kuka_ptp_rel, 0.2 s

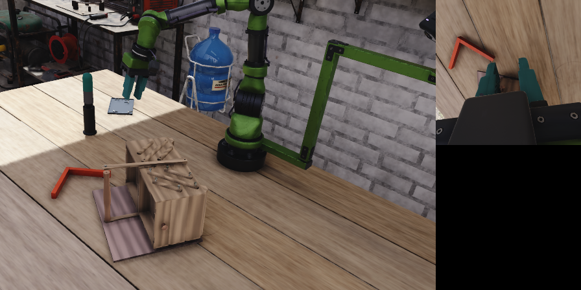R joints -23 -2 -61 112 -23 66 47, 286 -237 229, 15 -16 -97, -97 16 -18, 29. Camera 1016 626 708, -71 -51 -49, -63 77 12

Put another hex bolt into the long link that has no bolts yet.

PTP_REL {A1 3.48, A2 3.40, A3 -3.00, A4 -1.64, A5 3.92, A6 0.82, A7 -0.20}
